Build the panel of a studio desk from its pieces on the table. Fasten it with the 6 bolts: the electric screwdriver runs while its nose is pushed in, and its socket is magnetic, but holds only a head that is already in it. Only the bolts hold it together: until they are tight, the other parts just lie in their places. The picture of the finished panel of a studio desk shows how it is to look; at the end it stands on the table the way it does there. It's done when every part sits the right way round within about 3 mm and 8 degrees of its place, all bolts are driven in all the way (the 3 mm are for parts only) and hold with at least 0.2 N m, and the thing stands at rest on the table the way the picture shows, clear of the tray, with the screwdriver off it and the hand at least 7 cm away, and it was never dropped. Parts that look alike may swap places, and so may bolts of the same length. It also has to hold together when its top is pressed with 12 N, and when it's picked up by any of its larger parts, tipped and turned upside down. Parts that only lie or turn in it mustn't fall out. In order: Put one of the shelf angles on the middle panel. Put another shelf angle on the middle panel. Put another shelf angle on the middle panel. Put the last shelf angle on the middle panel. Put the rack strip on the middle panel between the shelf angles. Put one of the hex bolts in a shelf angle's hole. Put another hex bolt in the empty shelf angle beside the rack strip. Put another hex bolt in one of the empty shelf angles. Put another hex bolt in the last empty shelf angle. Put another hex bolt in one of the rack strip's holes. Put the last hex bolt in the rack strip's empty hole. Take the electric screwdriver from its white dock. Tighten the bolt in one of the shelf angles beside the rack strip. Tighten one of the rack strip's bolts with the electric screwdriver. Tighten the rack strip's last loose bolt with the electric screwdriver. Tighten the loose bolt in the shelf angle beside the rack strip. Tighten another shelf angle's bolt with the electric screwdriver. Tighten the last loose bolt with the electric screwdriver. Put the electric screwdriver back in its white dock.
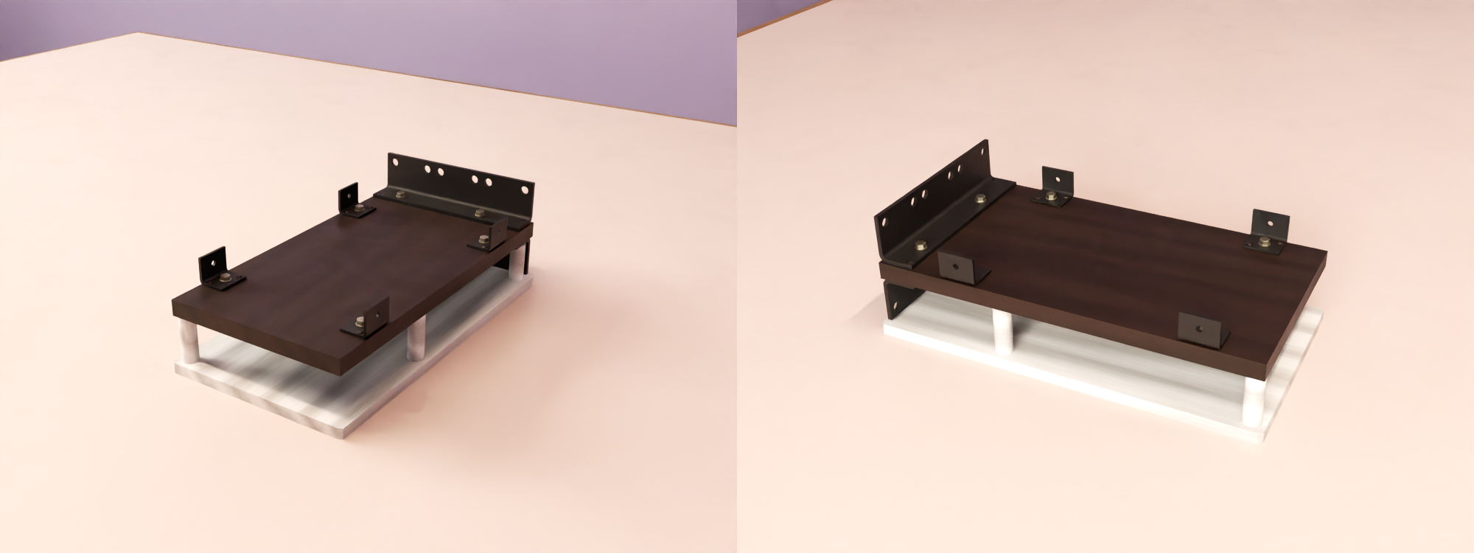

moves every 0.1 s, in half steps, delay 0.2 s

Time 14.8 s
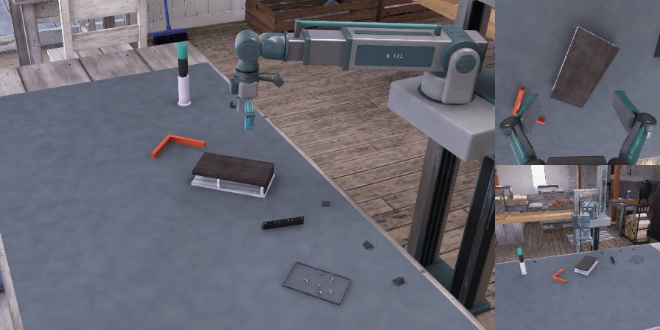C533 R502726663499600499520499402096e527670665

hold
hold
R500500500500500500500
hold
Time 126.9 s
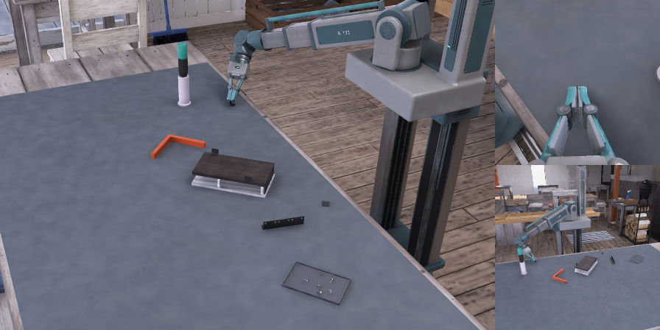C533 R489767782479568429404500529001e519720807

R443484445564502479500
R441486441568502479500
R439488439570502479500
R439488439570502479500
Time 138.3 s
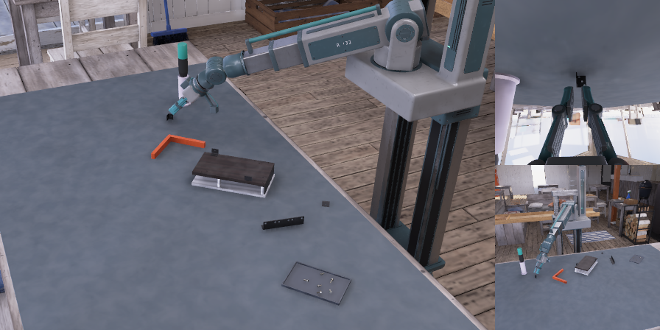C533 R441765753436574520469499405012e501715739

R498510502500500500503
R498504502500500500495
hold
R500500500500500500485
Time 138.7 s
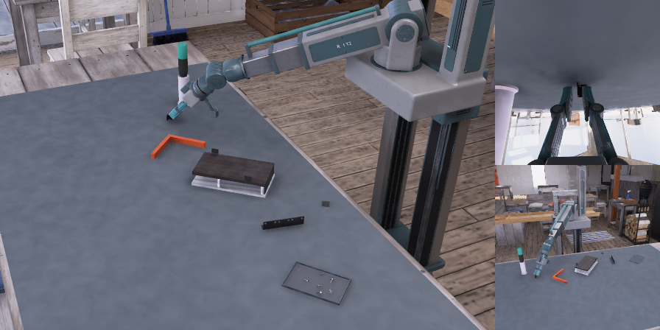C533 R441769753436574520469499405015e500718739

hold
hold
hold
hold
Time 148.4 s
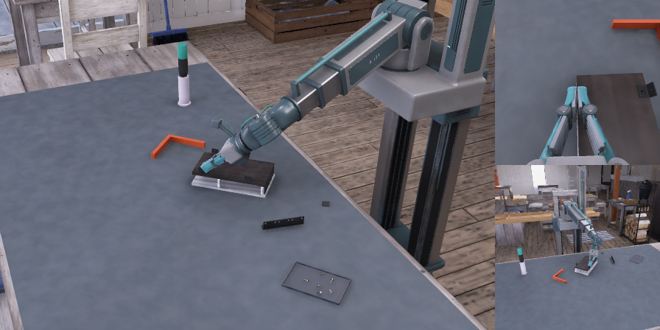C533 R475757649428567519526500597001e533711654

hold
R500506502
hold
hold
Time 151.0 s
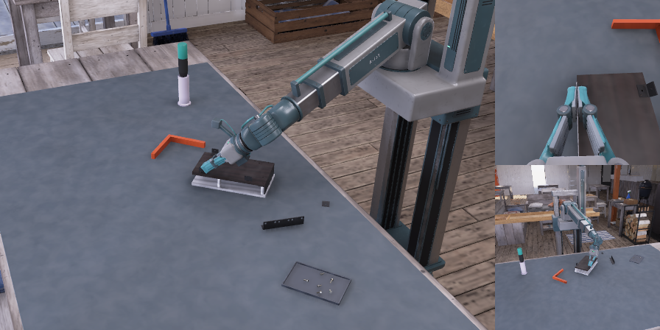C533 R475757649428567519526500597001e534711653

R498506500
hold
hold
hold
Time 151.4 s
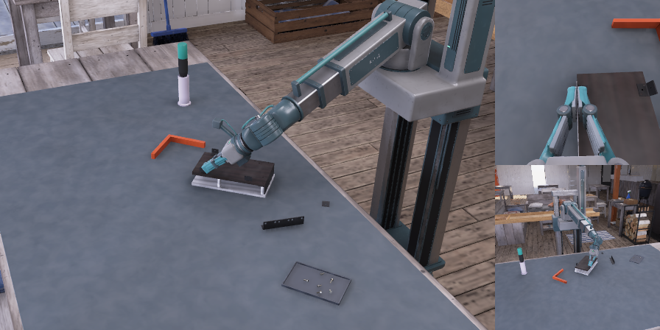C533 R476758649428567519526501597001e534712653

hold
hold
hold
hold
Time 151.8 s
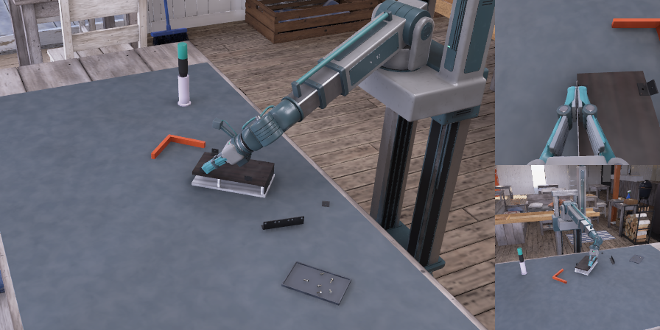C533 R476758649428567519526501597001e534712653

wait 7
R496500502
R496498502
R498498500
hold
R498500502
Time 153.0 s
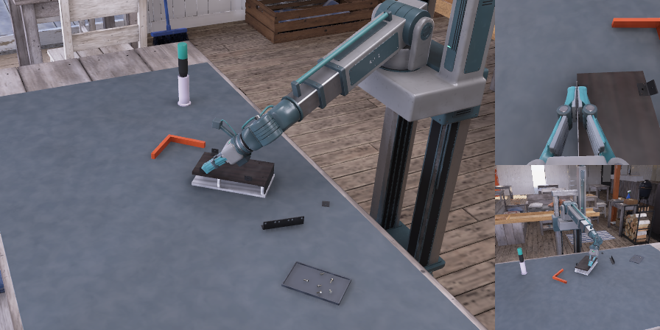C533 R476758649428567519526501597001e534711653

R498500506
R494500506
R492500504
R494500498
R496500494
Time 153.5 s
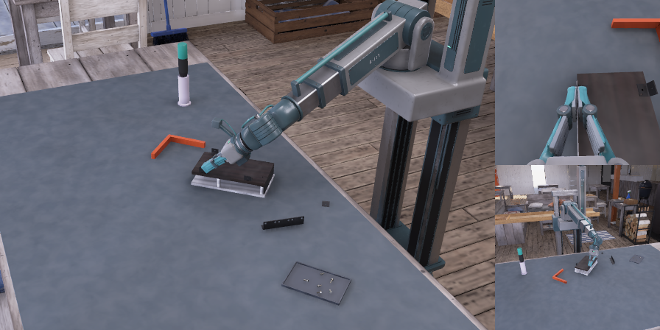C533 R475757649428567519526501597001e534711654

R502502496
hold
R504504502
R502506502
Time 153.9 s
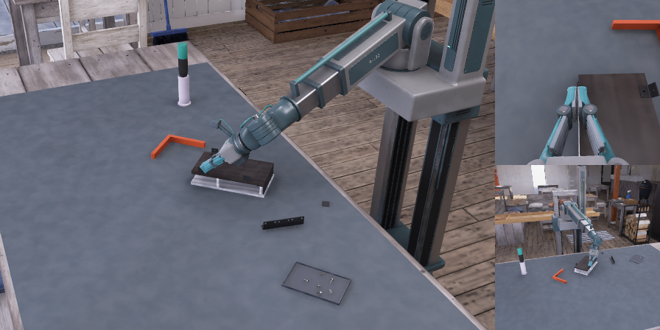C533 R474757649428567519526500597001e533711653

hold
R500506502
hold
hold
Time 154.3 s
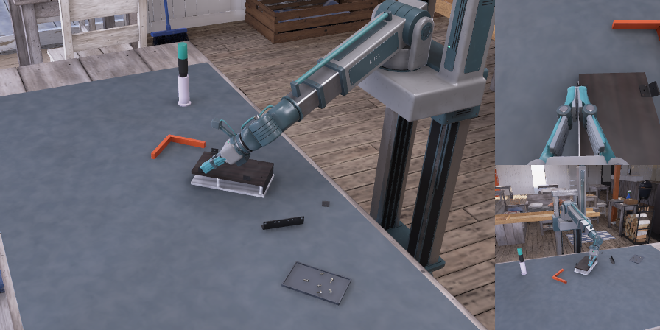C533 R475758649428566519525501597001e533712654

hold
hold
hold
hold
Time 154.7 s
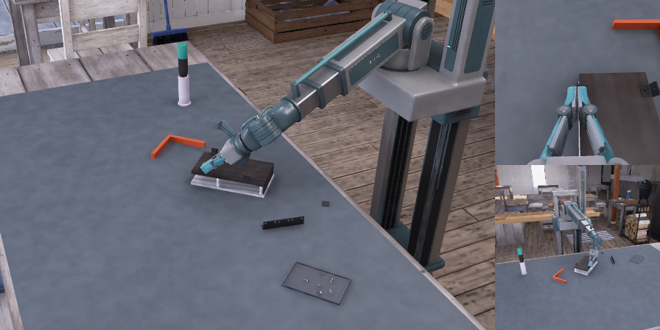C533 R475758649428566519525501597001e533712653

hold
hold
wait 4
R500502502
R502498502
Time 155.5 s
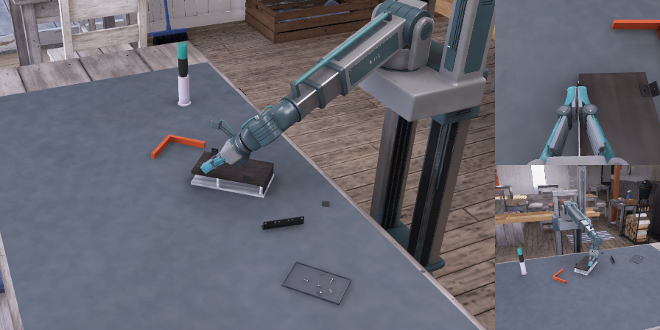C533 R475758649428567519525501597001e533712654

R500494500
R500492498500500500500
R500492498
R500494498
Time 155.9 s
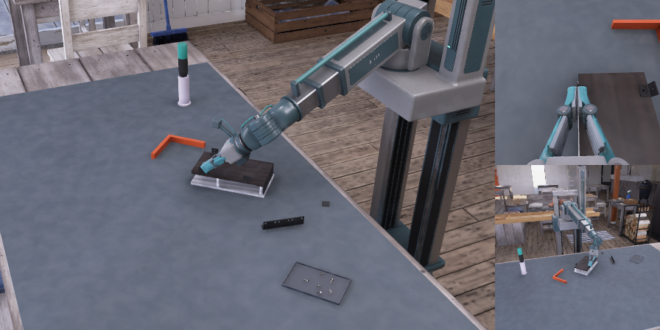C533 R475757649428567519526501597001e533711654

R500496500
hold
hold
hold
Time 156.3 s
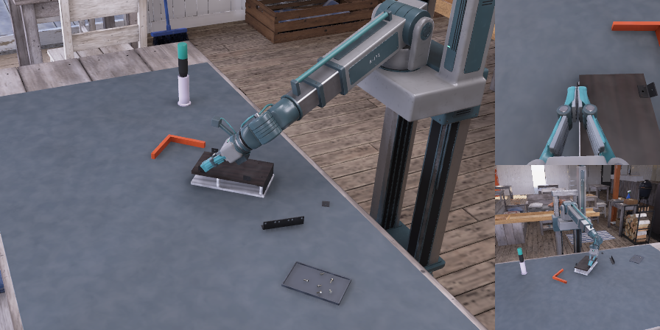C533 R475756649428567519526501597001e533710653

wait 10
R500502502
R500502506500502500500
R498504508
R498506508
R498508506500502500500
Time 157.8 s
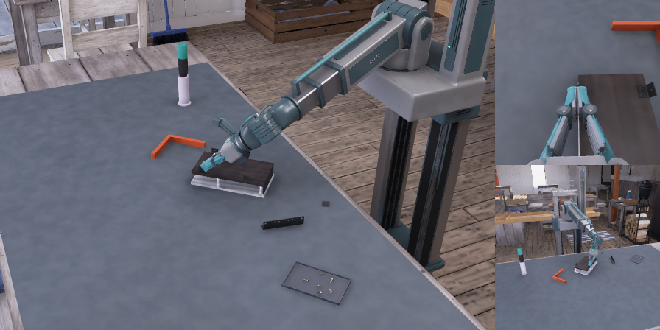C533 R475756649428567519526501597001e533711654

R500508504
R500508504
hold
R500508502
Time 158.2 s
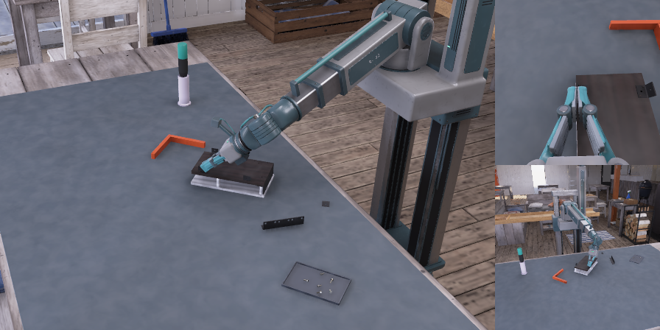C533 R475757650428566520527501596001e533711654

hold
hold
R500508504
hold
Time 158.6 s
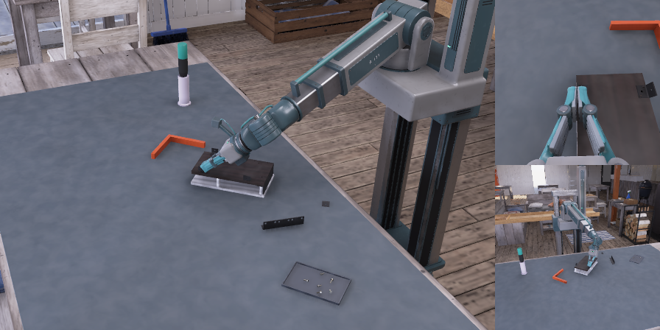C533 R475757650427566519527501596001e533712654

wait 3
R500506502
R500504500
R500502498
R498502496
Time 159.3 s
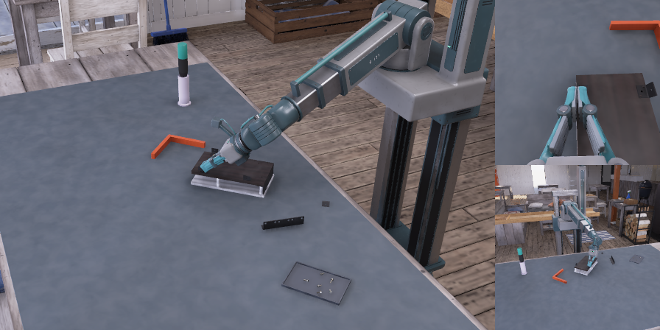C533 R475757650427566520527501596001e533712654

R500502496
R502502498
R502502500
R502502504
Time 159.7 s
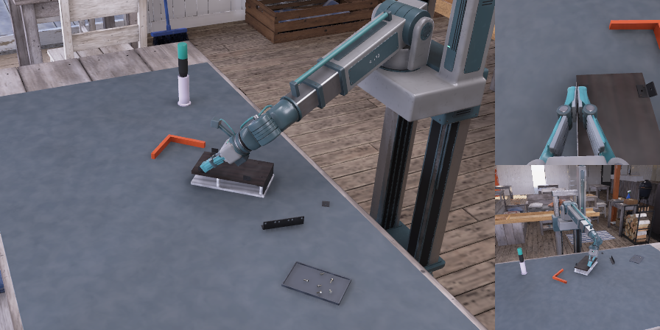C533 R474757650428567520527500596001e533712654

R500502504
R496502502
hold
R496504496
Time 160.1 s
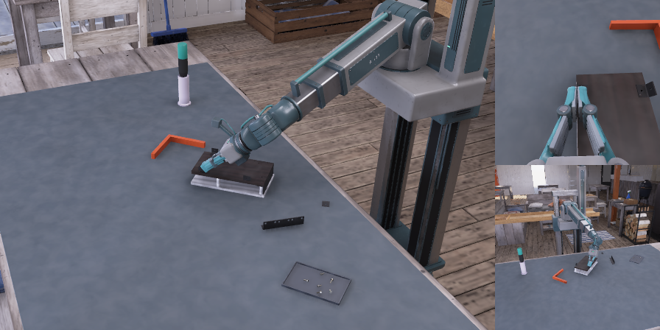C533 R475757650428566520527501596001e533712654

R498504496
R500506498
R502506500
R502506500
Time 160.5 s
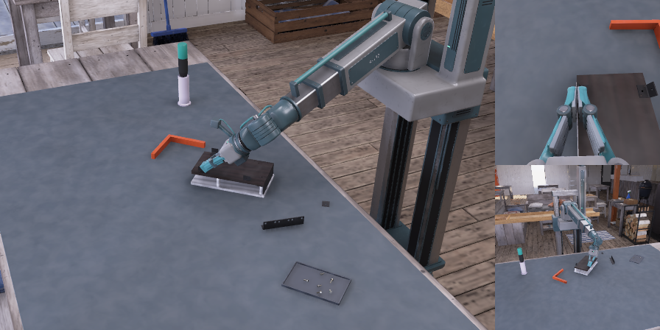C533 R474758650428567520527500596001e533712654

hold
hold
hold
hold
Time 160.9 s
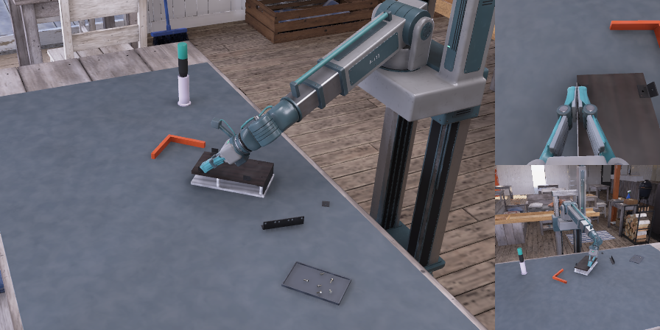C533 R474758650428566520527500596001e533712654

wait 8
R500502500
R500500498
R502500498
hold
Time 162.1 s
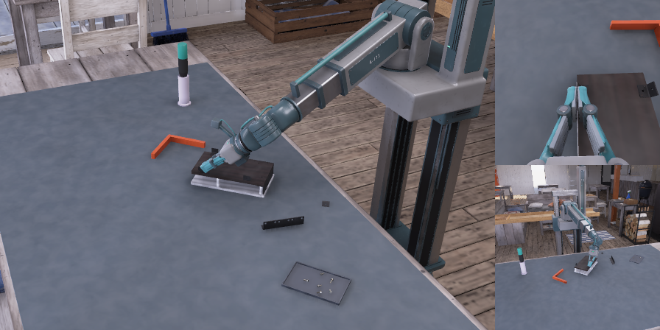C533 R475758650428566520527500596001e533712654

R502502502
R500502504
R498502506
R494502504
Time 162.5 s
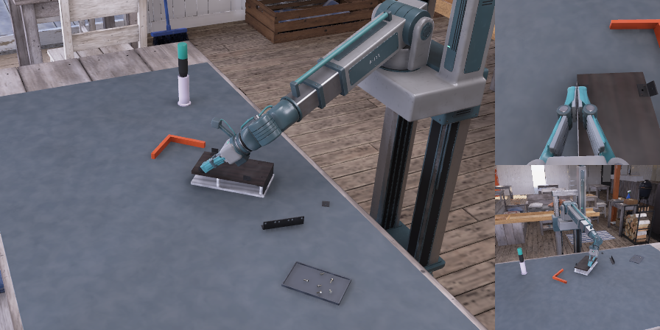C533 R475758650428566520527501596001e533712653

R494502500
hold
R500502496
R502502498
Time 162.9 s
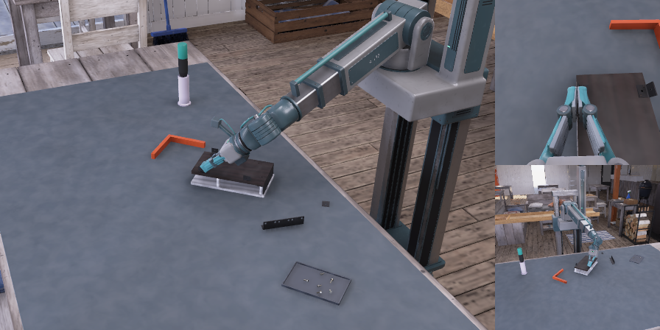C533 R474757650428567520527501596001e533712654

R502504500
R500506502
hold
R500506502
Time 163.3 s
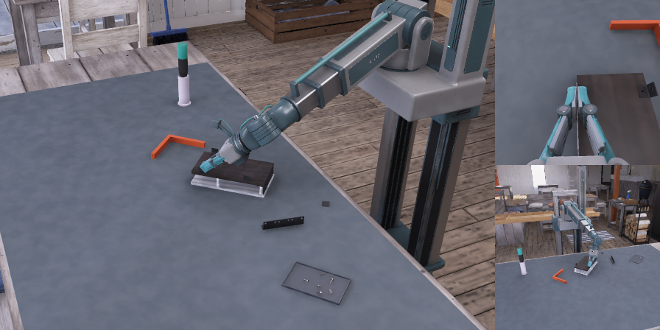C533 R474758650428566520527501596001e533712654

hold
hold
hold
hold
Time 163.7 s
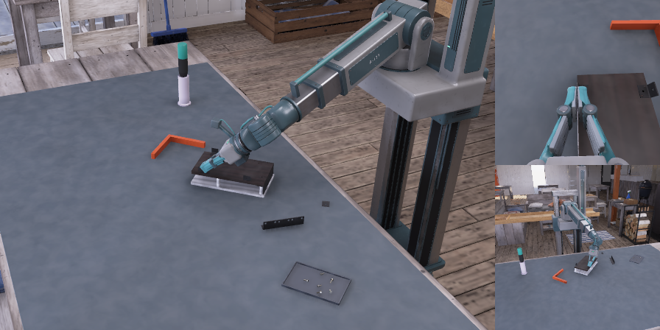C533 R474758650428566520527501596001e533712654

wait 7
R500504502
R500502502
R500500500
R498502498
R500502498
R504502498
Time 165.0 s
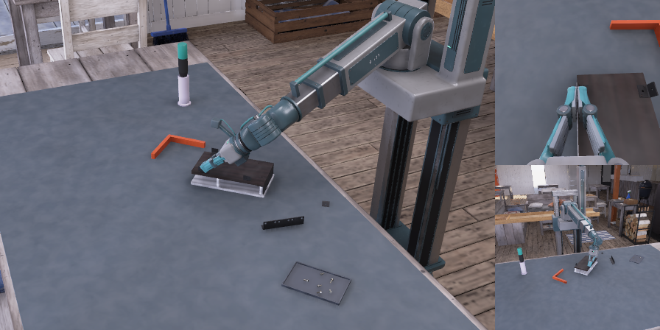C533 R474758650428566520527501596001e533712654

R504502502
R502502506
R498502506
R494502504
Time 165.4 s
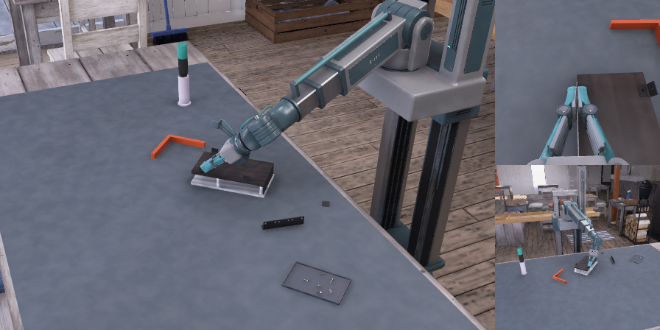C533 R475758650428566520527500596001e533712654

R494502500
R496502496
R498504496
R500506498
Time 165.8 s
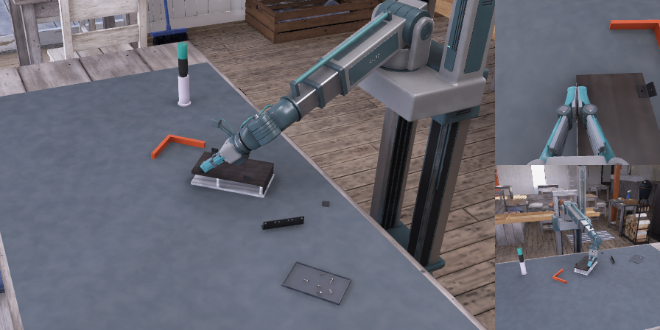C533 R474757650428567520527501596001e533712654

R500508500
R500506502
hold
hold
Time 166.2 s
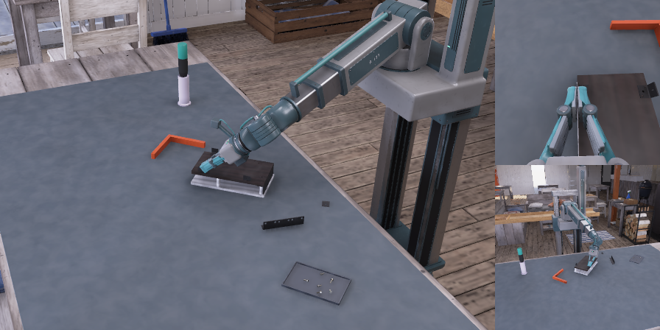C533 R474758650428566520527500596001e533712653

hold
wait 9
R500502502
R500500502
R504500504
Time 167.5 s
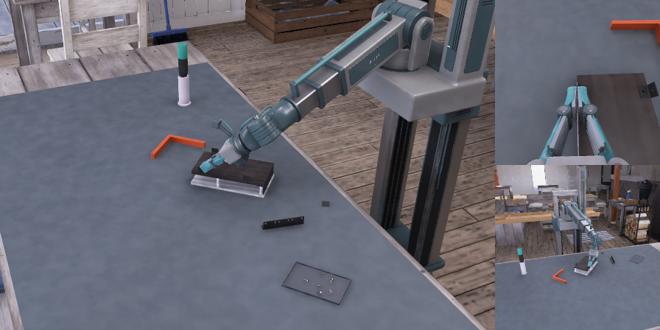C533 R474758650428566520527501596001e533712654

R506500504
R502502504
R496502504
R494502500
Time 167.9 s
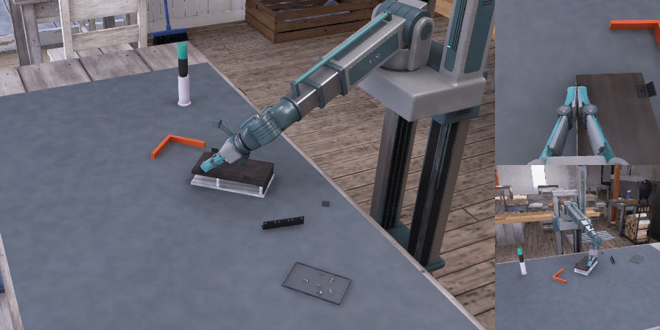C533 R475757650428566520527501596001e533712654

R494502496
R500502492
R504502494
R506502500
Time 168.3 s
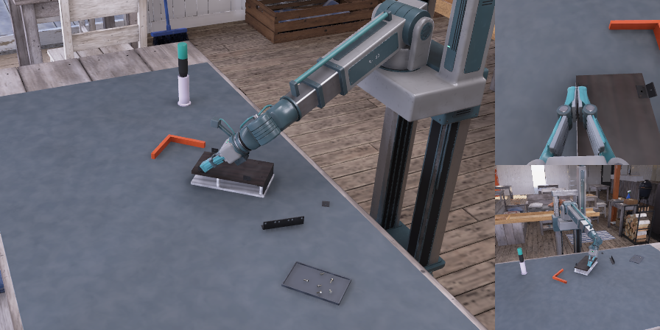C533 R474757650428567520527500596001e533712654

R504502504
R500506506
R498508504
hold
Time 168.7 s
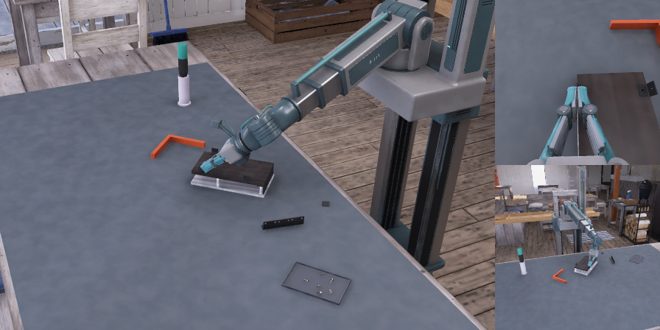C533 R475757650428566520527501596001e533712654

R498506502500502498500
R498506504
hold
hold
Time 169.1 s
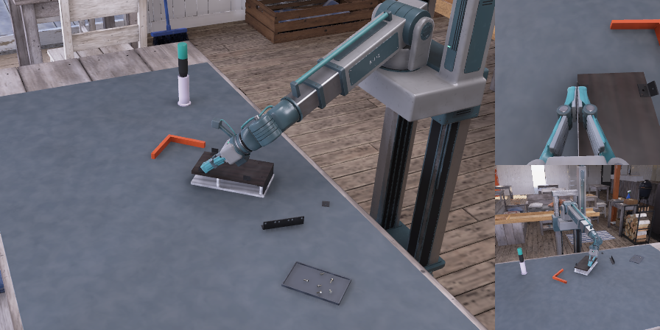C533 R475758649428566520527501596001e533712654

hold
hold
hold
hold
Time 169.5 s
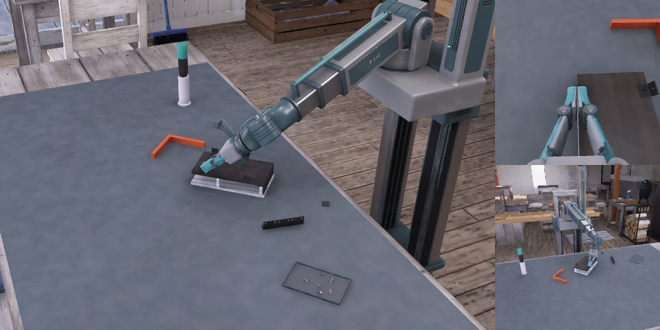C533 R475758649428567520527501596001e533712654

hold
hold
hold
hold
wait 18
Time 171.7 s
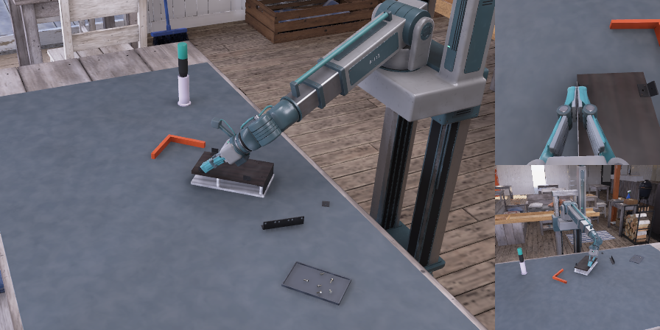C533 R475758650428567520527501596001e533712654

hold
hold
hold
hold
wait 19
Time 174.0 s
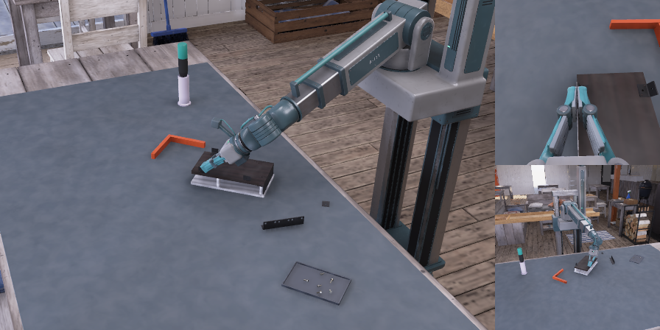C533 R475758650428567520527501596001e533712654

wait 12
R500504502
R500500500
R500496498
R500492494
R498488488
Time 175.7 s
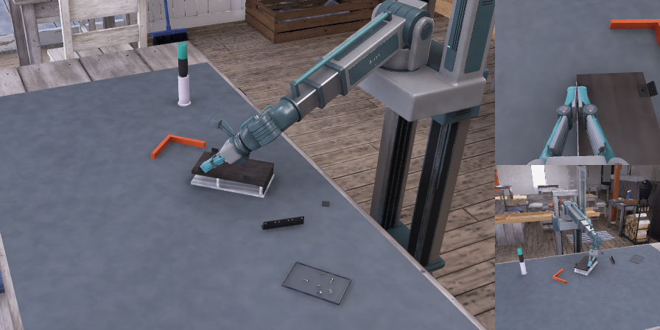C533 R475758650428567520527501596001e533712654

R498488484
R496490480
R496494482
R496496488
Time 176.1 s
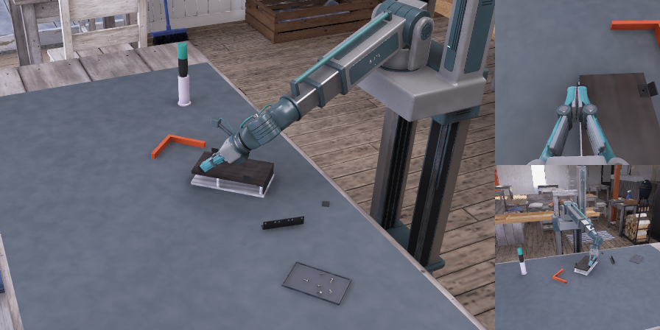C533 R474756648429567520528501596001e533710652

R498498494
hold
hold
hold
